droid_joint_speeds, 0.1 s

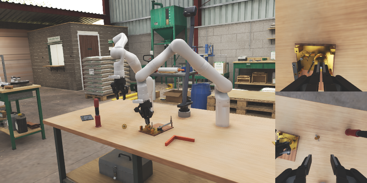R joints -28 32 -60 95 29 70 -29, 478 -250 992, 0 0 -100, 16 -99 0, 49. L joints 44 48 -5 78 8 60 134, 435 -52 834, -3 11 -99, -10 -99 -10, 4. Camera 1568 829 1297, -75 -63 -18, -64 77 -5

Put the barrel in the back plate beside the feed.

[0.00, 0.00, 0.00, 0.00, 0.00, 0.00, 0.00, 0.43, 0.05, 0.00, 0.05, -0.07, -0.01, 0.12, -0.16, 1.00]
